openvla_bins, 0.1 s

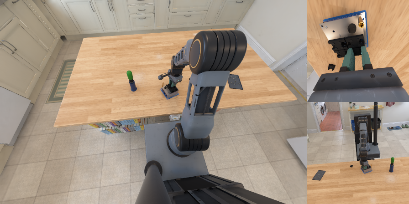R 141 -136 742, 0 47 88, -46 -78 42, 20. Base. Camera 653, 0 -47 -88

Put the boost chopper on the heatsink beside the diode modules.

128 128 128 128 128 128 95 128 128 128
